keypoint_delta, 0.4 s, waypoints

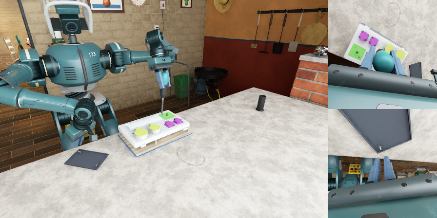R -376 476 664, -41 88 21, -47 0 -88, 9. L 2 267 806, 21 93 -29, -62 -11 -78, 34. Base. Camera 530, 0 43 90, 100 1 0

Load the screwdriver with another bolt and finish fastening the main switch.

R500500500502500504498500496 L541531517542507548497495496 B500500500
